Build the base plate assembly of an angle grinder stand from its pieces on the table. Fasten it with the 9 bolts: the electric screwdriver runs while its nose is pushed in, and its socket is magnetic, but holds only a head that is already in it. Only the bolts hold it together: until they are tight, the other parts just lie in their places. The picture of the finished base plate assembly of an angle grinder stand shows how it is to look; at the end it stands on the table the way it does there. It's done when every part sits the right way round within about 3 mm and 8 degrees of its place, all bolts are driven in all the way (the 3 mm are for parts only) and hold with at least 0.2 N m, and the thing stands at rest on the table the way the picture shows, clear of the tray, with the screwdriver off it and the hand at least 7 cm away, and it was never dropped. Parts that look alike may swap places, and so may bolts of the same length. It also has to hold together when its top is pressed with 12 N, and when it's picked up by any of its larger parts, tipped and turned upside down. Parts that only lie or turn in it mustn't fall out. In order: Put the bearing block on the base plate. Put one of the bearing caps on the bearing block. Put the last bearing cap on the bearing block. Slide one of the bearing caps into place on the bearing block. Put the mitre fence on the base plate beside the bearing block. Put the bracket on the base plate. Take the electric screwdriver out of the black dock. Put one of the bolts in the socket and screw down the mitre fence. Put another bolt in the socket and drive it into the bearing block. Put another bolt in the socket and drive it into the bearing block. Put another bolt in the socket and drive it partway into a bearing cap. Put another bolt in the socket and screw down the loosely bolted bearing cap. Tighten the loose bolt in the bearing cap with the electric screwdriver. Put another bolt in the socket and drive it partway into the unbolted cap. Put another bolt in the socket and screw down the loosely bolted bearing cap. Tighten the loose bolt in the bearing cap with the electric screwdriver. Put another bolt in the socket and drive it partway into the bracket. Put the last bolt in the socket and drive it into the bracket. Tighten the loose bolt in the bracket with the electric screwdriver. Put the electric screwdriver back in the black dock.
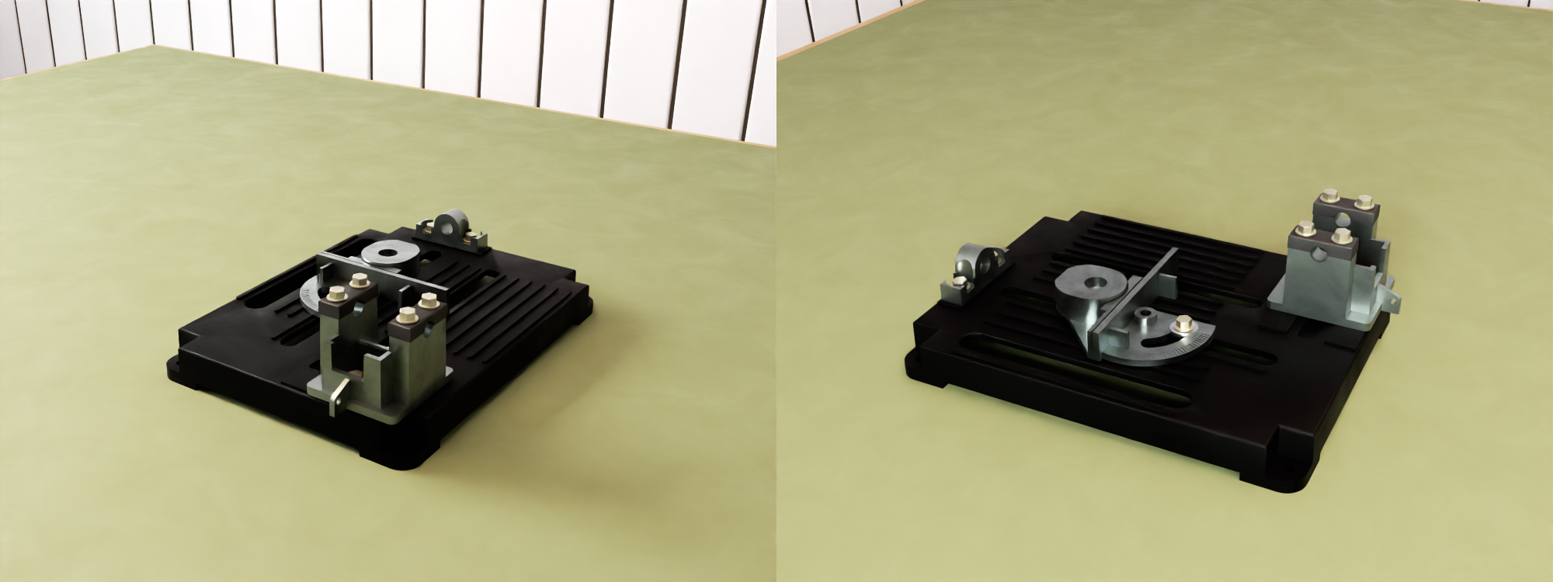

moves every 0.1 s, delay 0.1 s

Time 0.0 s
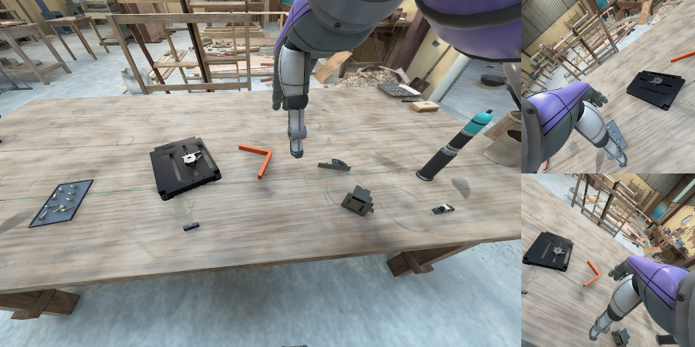C547 R510535306499600501490499599096t515488623i521606624m504606625r487607622e580515298 L391537301500600500511500401096t515512623i521394624m504394625r487393622e375531218 E494547

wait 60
R498502498498500502500
R495504495495500504500
R492507492492500507500e504504499
R489509488488501511500e507504498
R486509483484502514500e508507497 Le500501501
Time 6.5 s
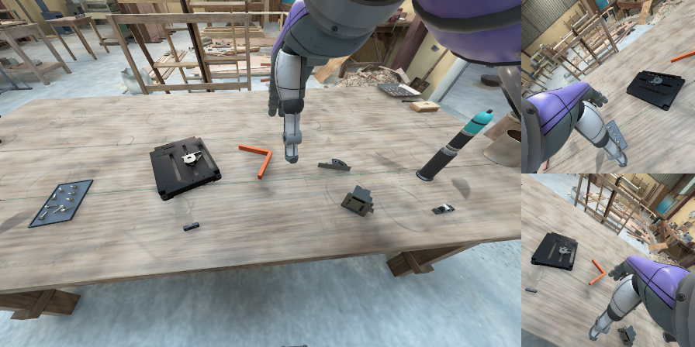C547 R507536304494600494490505599096t515488623i521606624m504606625r487607622e581517298 L391537301500600500511500401096t515512623i521394624m504394625r487393622e375531217 E494547

R483509479480502516500e509510497
R481508474475504519500e510513497
R479501471471507521500e512513496
R479494468465509522500e513514495
R478485467460512524500e515515493
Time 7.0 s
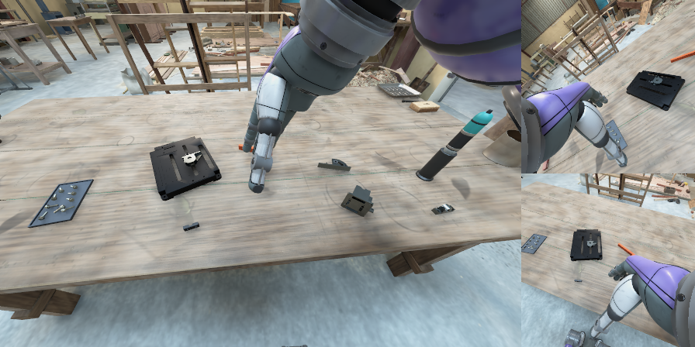C547 R497540290463583458489541591096t515488623i521606624m504606625r487607622e586522297 L391537301500600500511500401096t515512623i521394624m504394625r487393622e375531218 E494547

R479475470455515524500e516517492
R481465475449518524500e517517491
R484455486444519523500e517518489 Le500500500
R490447499439521521500e517518488
R496444516436521520500e518516486
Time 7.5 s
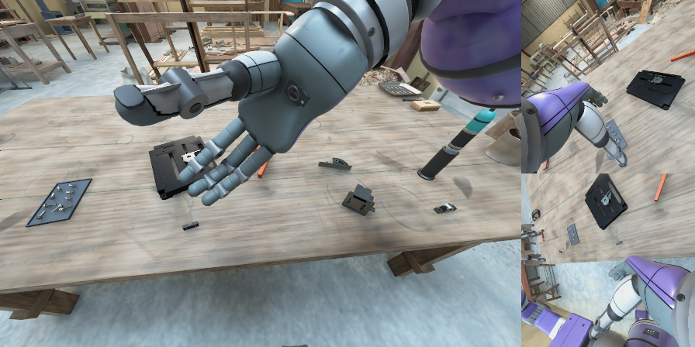C547 R485518274424505435478592533096t515488623i521606624m504606625r487607622e594526291 L392533300500600500510500401096t515512623i521394624m504394625r487393622e375526217 E494547

R502446533430522519500 Le500502501
R510450549429521518500
R518459562428520517500e518512483
R526474569429519517500
R533485572430518517500
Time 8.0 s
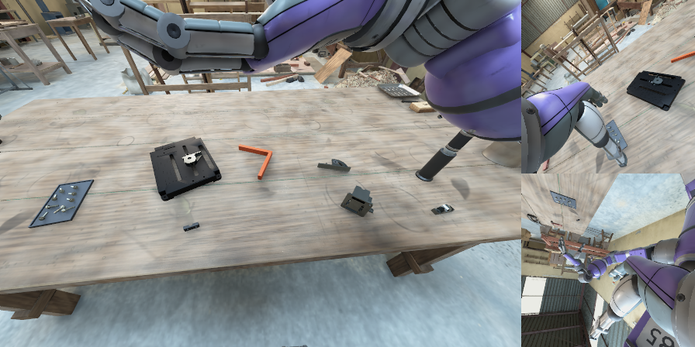C547 R487493297423438512444558441096t515488623i521606624m504606625r487607622e603538285 L391538301500600500511500401096t515512623i521394624m504394625r487393622e375531218 E494547

R539495569433518518500
R542503560439517518500
R544511550443517518500e517491478
R545520540446517517500
R544528531450516516500
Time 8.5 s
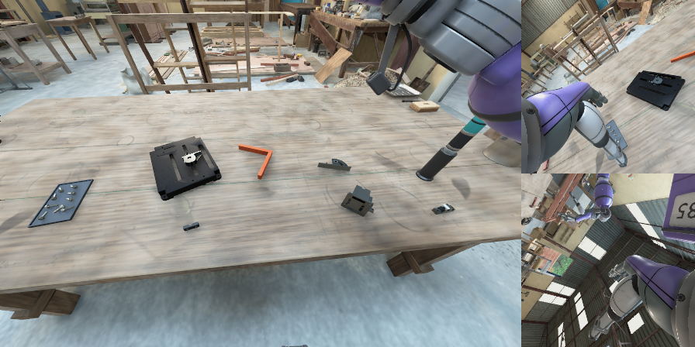C547 R509492334455484588422460453096t515488623i521606624m504606625r487607622e612536275 L391537301500600500511500401096t515512623i521394624m504394625r487393622e375531218 E494547

R543533523453516516500
R539534513457516515500
R536535505460516514500
R532534499464514512500
R527531494468513510500
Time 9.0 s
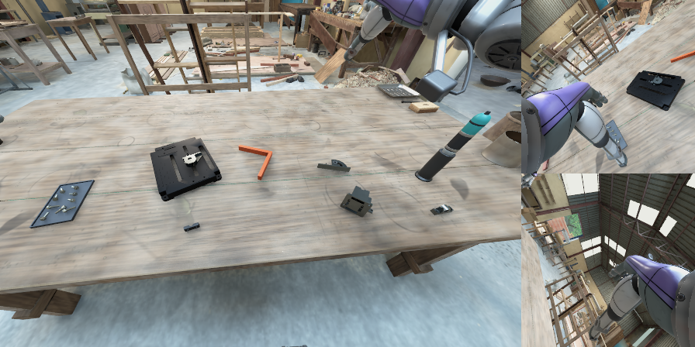C547 R532514345476552582437428527096t515488623i521606624m504606625r487607622e619533264 L391538301500600500511500401096t515512623i521394624m504394625r487393622e375533218 E494547

R524528490471512509500
R519524488476510507500
R515520489481508505500
R511515491486507504500
R508510493490505503500
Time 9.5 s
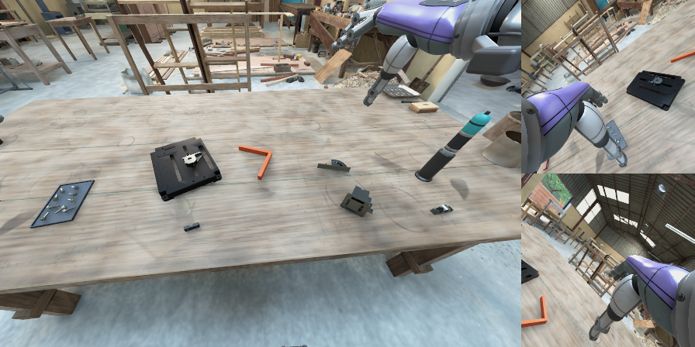C547 R544529339479582553457443570096t515488623i521606624m504606625r487607622e622531257 L391538301500600500511500401096t515512623i521394624m504394625r487393622e375533218 E494547

R505505496494503501500
hold
hold
hold
hold
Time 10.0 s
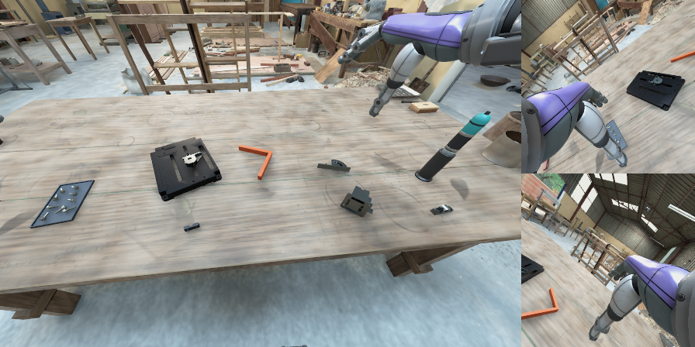C547 R546532337479586546462450578096t515488623i521606624m504606625r487607622e623531256 L391538301500600500511500401096t515512623i521394624m504394625r487393622e375533218 E494547

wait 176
R500497500 L500497500
R500490499 L500490499e500487496
R500482499e498495504 L500482499e500477494
R500475500e496493506 L500475500501500500500e501465491
R500474500500500500500e496488506 L500473501e501456488
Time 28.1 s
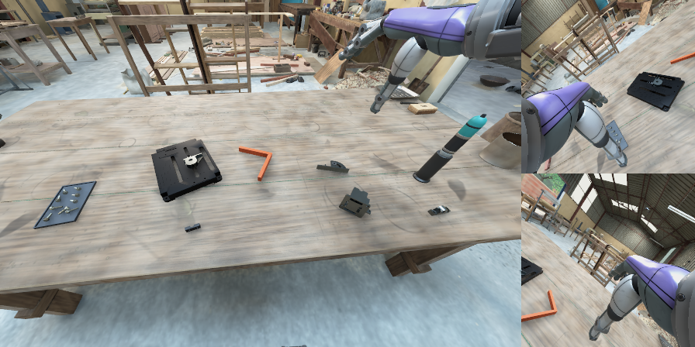C547 R545526333480586547464449578096t515488623i521606624m504606625r487607622e620528253 L389533300500600500509500400096t515512623i521394624m504394625r487393622e373525217 E494547

R500470500e495484505 L500471500
R500472500e495486505 L501472501
R500478501e494489505 L500476501e502460491
R500485501 L500484501500500500500
R499494501499500500500e494502504
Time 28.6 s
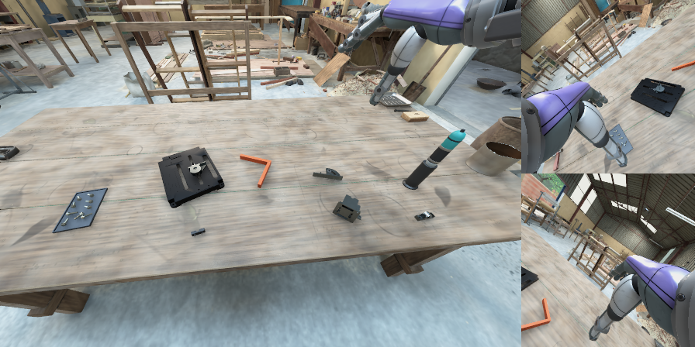C546 R546524338479586546462449577096t515488623i521606624m504606625r487607622e620533262 L391530302500600500511500401096t515512623i521394624m504394625r487393622e378514212 E494547

hold
L500500501
hold
L500499500500500500500
L500499500
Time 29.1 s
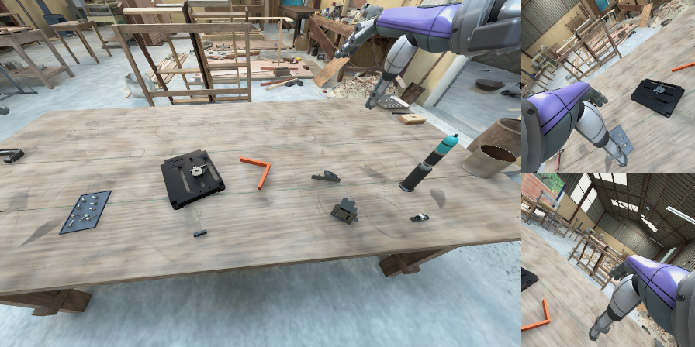C547 R547526338480587546464450579096t515488623i521606624m504606625r487607622e619537261 L392532304500600500509500400096t515512623i521394624m504394625r487393622e376514214 E494547

hold
hold
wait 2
E498500
E481499
E452498
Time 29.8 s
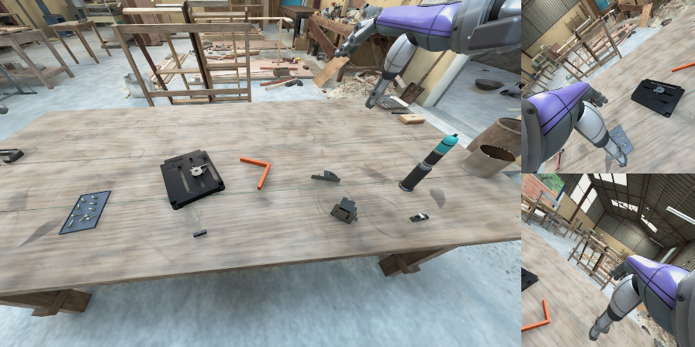C547 R547525338480587546463450578096t515488623i521606624m504606625r487607622e618536262 L391532304500600500509500400096t515512623i521394624m504394625r487393622e376513213 E494547

E419496
E397495
E393495
E410496
E442497
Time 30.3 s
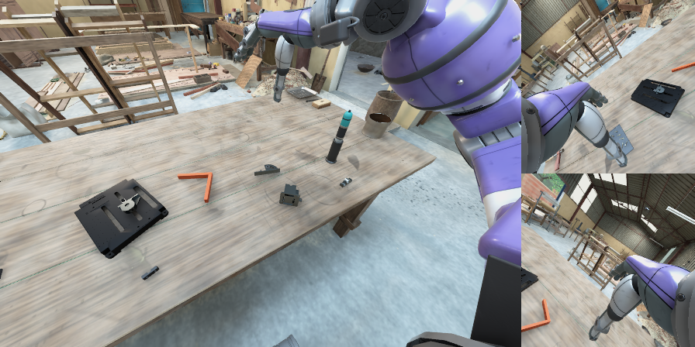C546 R500529348463587534436450558096t515488623i521606624m504606625r487607622e596540306 L370535256500600500548500412096t515512623i521394624m504394625r487393622e392517167 E468545

hold
hold
hold
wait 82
E502500
E516500
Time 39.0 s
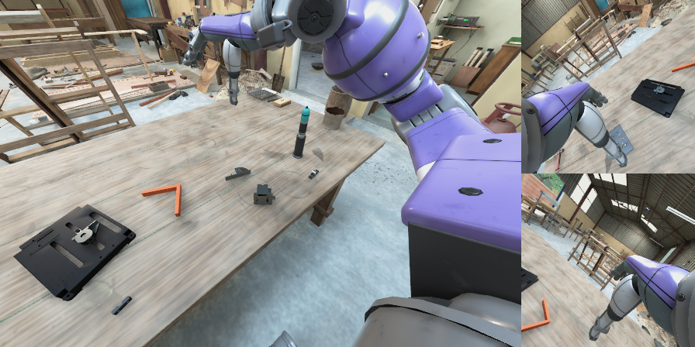C545 R476528347457587526425450543096t515488623i521606624m504606625r487607622e578539326 L368534230500600500565500424096t515512623i521394624m504394625r487393622e407515147 E460545

E542500
E574500
E605500
E630500
E649500
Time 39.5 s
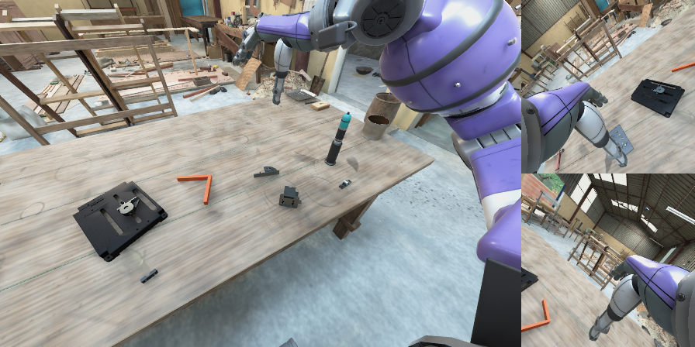C545 R497527348463587534436450558096t515488623i521606624m504606625r487607622e593538306 L368534256500600500548500412096t515512623i521394624m504394625r487393622e389515167 E475545

E657500
E655500
E643500
E621500
E592500
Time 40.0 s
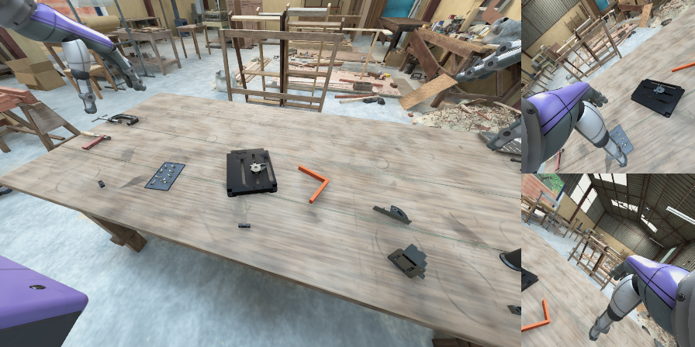C545 R583529317498587550496450586096t515488623i521606624m504606625r487607622e621540219 L427535344500600500471500404096t515512623i521394624m504394625r487393622e379516265 E521545

E557500
hold
hold
hold
hold
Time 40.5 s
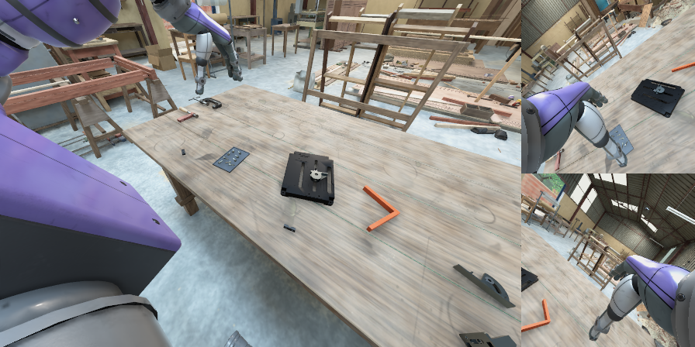C545 R613528273518587547529450581096t515488623i521606624m504606625r487607622e610539169 L479534359500600500436500423096t515512623i521394624m504394625r487393622e404515306 E540545

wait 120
E497500
E484500
E459500
E427500
E396500
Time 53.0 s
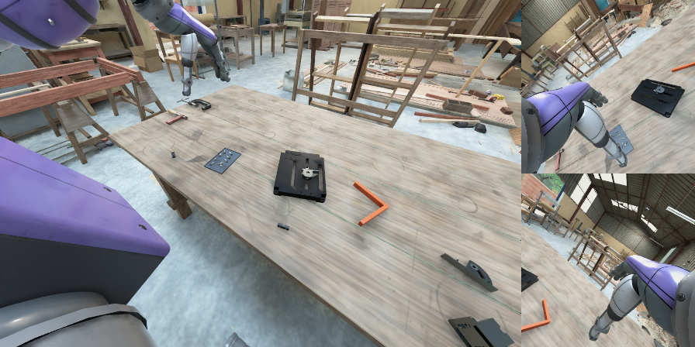C545 R602529279516587548526450583096t515488623i521606624m504606625r487607622e604540174 L465535358500600500440500420096t515512623i521394624m504394625r487393622e393516301 E535545

E370501
E352501
E343501
E343500
E352500
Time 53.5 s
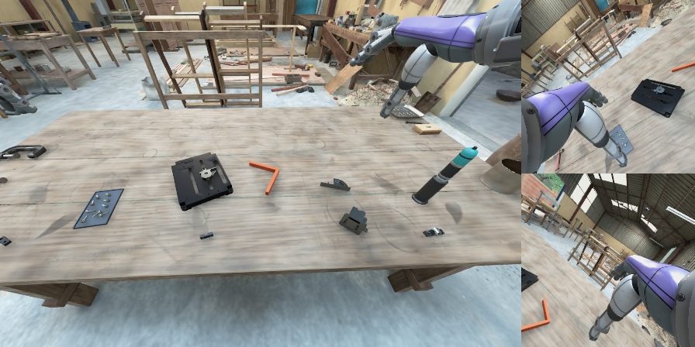C545 R553526334482587547468450581096t515488623i521606624m504606625r487607622e620537254 L396532310500600500503500400096t515512623i521394624m504394625r487393622e376514221 E493545

E371500
E397500
E431500
hold
hold
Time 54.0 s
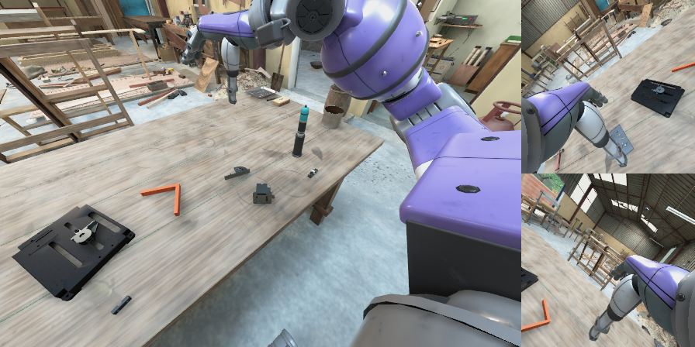C545 R475528347457587525425450543096t515488623i521606624m504606625r487607622e577539326 L368534229500600500565500424096t515512623i521394624m504394625r487393622e408515147 E458545

hold
hold
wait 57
Ri499500500m500490500r500496501
Ri497500500m500466493r500476499
Ri495500500m501446471r501442481
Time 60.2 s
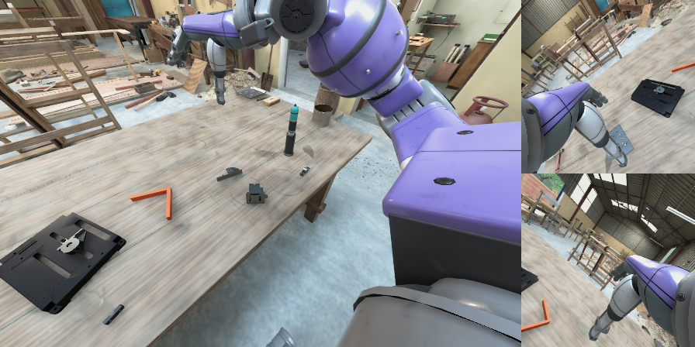C545 R469528345456587523423450539096t515488623i520606624m504599625r487604622e572539330 L368534222500600500569500428096t515512623i521394624m504394625r487393622e412515142 E457545

Ri495500500m502452457r502442455
Rm502475463r503464450
Rm501493481
Rm500498493r501499489
Rm500500495r500501495
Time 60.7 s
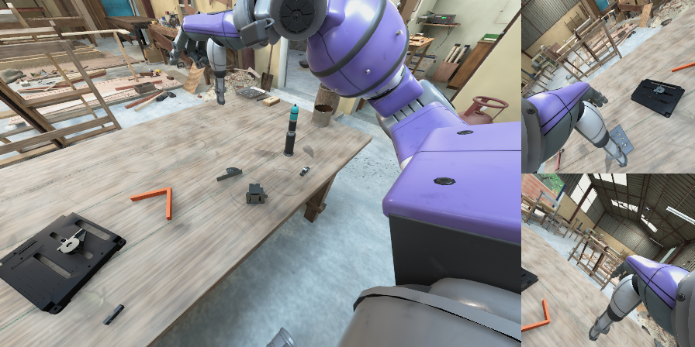C545 R469528345456587523423450539072t515488623i515605624m506544579r490539570e572539330 L368534222500600500569500428096t515512623i521394624m504394625r487393622e412515142 E457545

Rm500500496
hold
Rr500500499
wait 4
R501502500500499500500t500504501i500490502
R503509501498497498500t500509502i500489502
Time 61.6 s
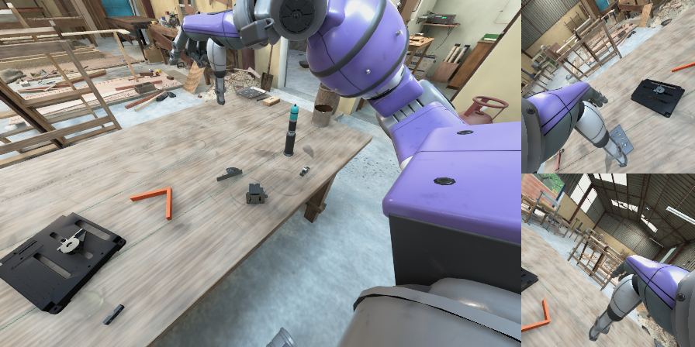C545 R469528345455587523423450539072t515488623i515605624m506544574r490540566e572539330 L368534222500600500569500428096t515512623i521394624m504394625r487393622e412515142 E457545

R507518502496494495500t500511501i500488501
R512529504494491493500t500513500i500488500
R515537505492489491500t500510500i500489500
R518543506492489491500t500511500i500496500
R519545506492489491500t500505500i500495500
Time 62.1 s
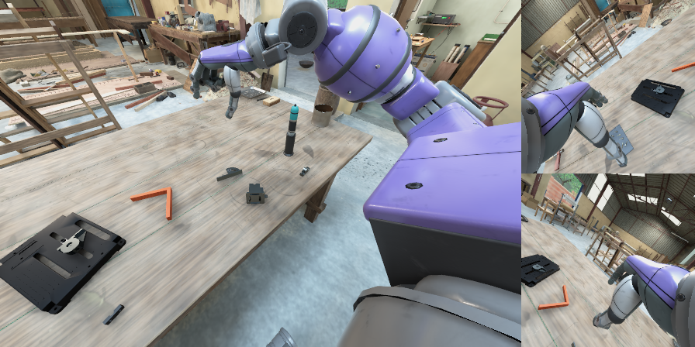C545 R475542346464593508412463531044t515505625i515585626m506544574r490540566e579538326 L368534222500600500569500428096t515512623i521394624m504394625r487393622e412515142 E457545

R519546505492489491500t500503500
R517546504493490491500t500503500
R516546504493490492500
R516545504493490492500t499500500i500498500
R517546505494491492500t500507499i501490499m500500498r500500498
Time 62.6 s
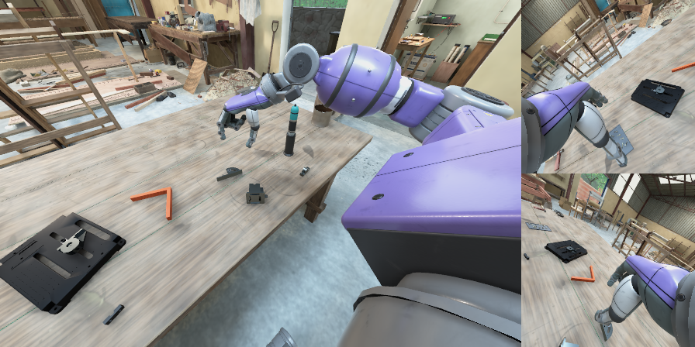C545 R485567348479597490403481516036t515511625i515581625m506544574r490540566e585538323 L368534222500600500569500428096t515512623i521394624m504394625r487393622e412515142 E457545

R517547506494491492500t501516498i502482497m500500497r500500497
R515547506494491492500t500501500i500503500m500500501r500500501
R512546505494491493500i499510501m500500502r500500502e487519504
R509542504495492493500
R506537502496494494500t500496500
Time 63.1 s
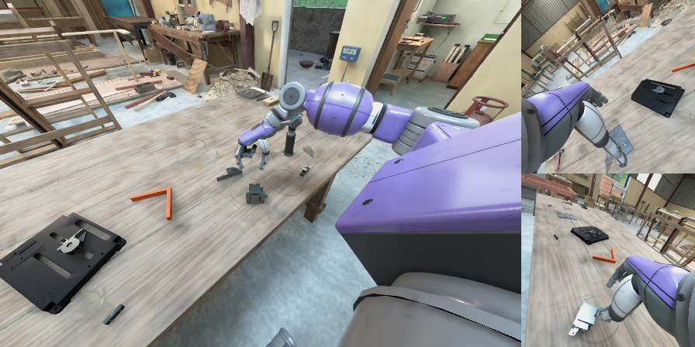C545 R493592350495597476400496501031t515515624i515579625m506544574r490540566e581546324 L368534222500600500569500428096t515512623i521394624m504394625r487393622e412516142 E457545

R503529500497496496500
R502519500
R501509501
R500502500
R499500500
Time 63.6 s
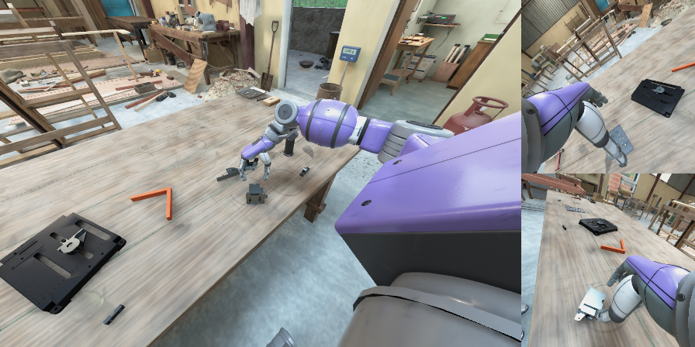C545 R495604351501596472400500496035t515513624i515581625m506544574r490540566e577553324 L368534223500600500569500428096t515512623i521394624m504394625r487393622e412516142 E457545

hold
hold
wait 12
R500504499
R499510498
R499514497
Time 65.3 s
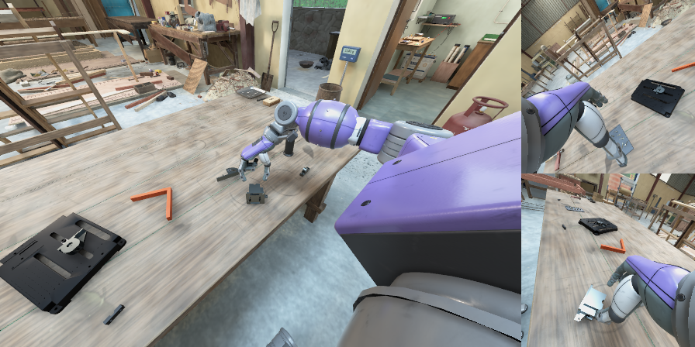C545 R495605350501596473400500496035t515513624i515581625m506544574r490540566e577553324 L368534223500600500569500428096t515512623i521394624m504394625r487393622e412516142 E457545

R500514498500500501500
R500512500
R500511500
R500508500
R500504500
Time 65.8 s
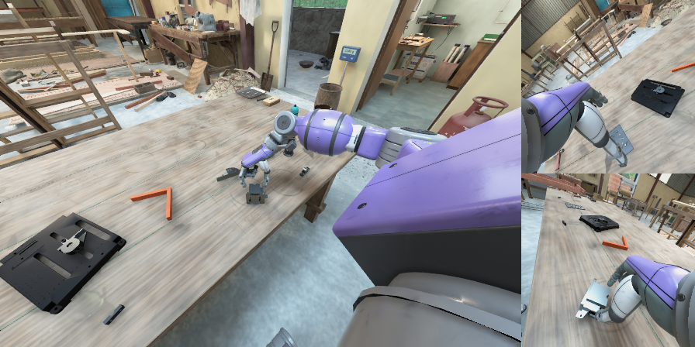C545 R495612350501596472400499496035t515513624i515581625m506544574r490540566e576556323 L368534223500600500569500428096t515512623i521394624m504394625r487393622e412516142 E457545

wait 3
Rt500503500i500498500
Rt500506500i500495500
Rt500501500
Ri500495500
Ri500495500
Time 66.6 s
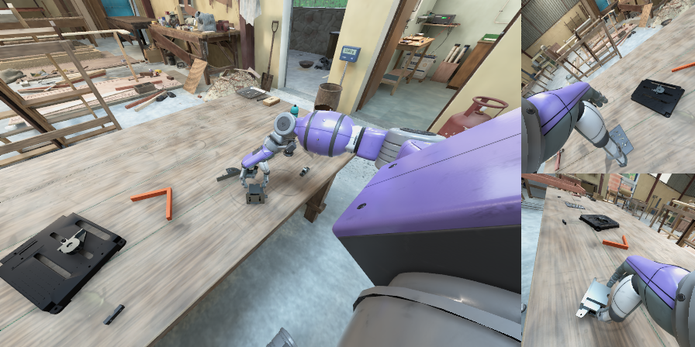C545 R495612350501596473400500496031t514514624i515576625m506544574r490540566e576556323 L368534223500600500569500428096t515512623i521394624m504394625r487393622e412516142 E457545

Ri500495500
Ri500495500
Ri500495500
Ri500495500
Rt501508500i501494499m500500499r500500499
Rt502517498i502486496m500500497r500500497
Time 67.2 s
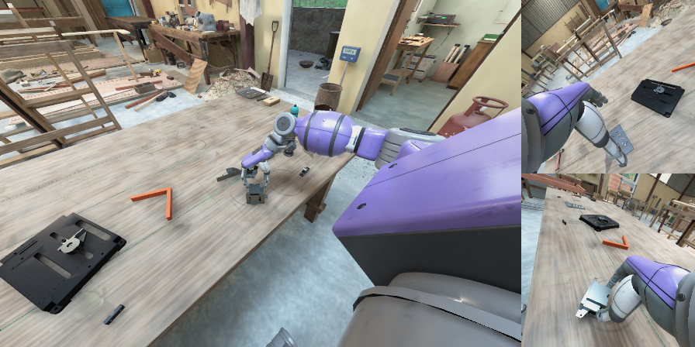C545 R495612350501596473400499496028t514513624i515570626m506544574r490540566e576556323 L368534223500600500569500428096t515512623i521394624m504394625r487393622e412516142 E457545

Rt502524495i503479493
Rm500500497r500500497
Rt501522495i502479493m500500497r500500497
Ri502478493m500500497
Rm500500497r500500497
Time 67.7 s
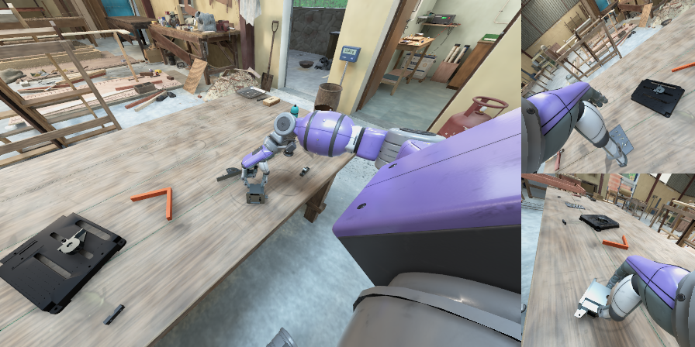C545 R495612350501596472400499496020t515520624i516566625m506544570r490540562e576556323 L368534223500600500569500428096t515512623i521394624m504394625r487393622e412516142 E457545

Rt502522495m500500497
Rm500500497r500501497
Rm500500497
R500499499m500500497r500501498
R500498497502500500500m500501498r500501498
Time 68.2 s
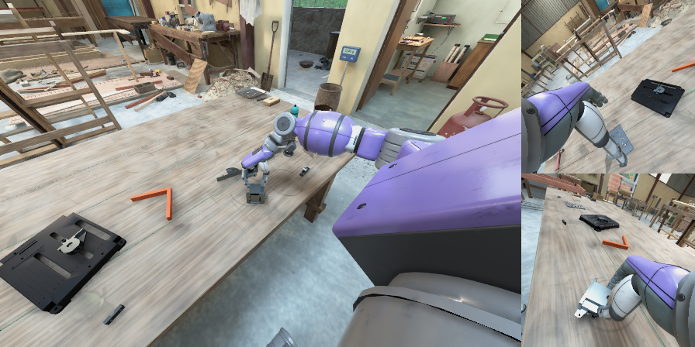C545 R495612350501596472400499496020t515520624i515565625m506544565r490541558e576556323 L368534223500600500569500428096t515512623i521394624m504394625r487393622e412516142 E457545

R500497495504500500500
R500497494504500500500m500501499r500501499
R500497494504499500500
R501497494504500500500r500501500
R501497494504500500500
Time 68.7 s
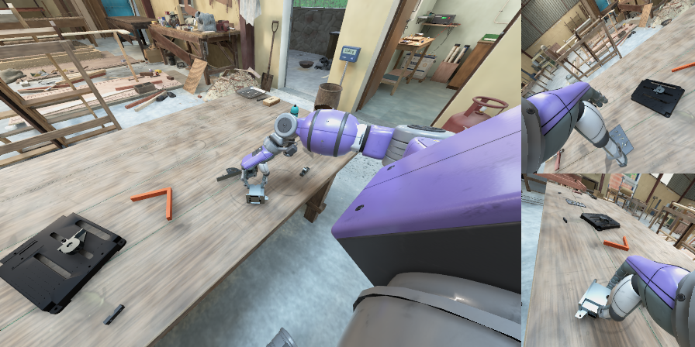C545 R495611348501598478400500495021t515520624i515565625m506545563r490543556e579554323 L368534223500600500569500428096t515512623i521394624m504394625r487393622e412516142 E457545

R501497494504500500500
R500498494504500500500
R500498494504500500500
R500498494503500500500
R500498493503500500500
